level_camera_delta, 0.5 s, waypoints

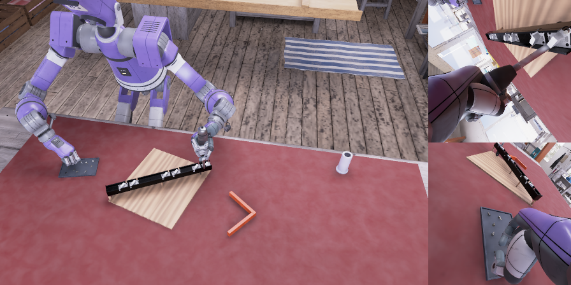R -597 1068 979, -1 100 1, 89 1 -46, 3, tips 17 34 107, 18 60 108, 6 43 74, -10 40 66. L -36 912 847, 15 21 -97, 98 -17 12, 0, tips 37 -65 102, 20 -35 72, 5 -34 71, -9 -30 67. Base. Camera 1082, 0 70 72, 100 1 0

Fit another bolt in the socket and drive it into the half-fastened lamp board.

R500511501500500500499t500500500i500500500m500500500r500500500 L500504500499500500500t497493496i502492482m500492485r500488483 B500500500
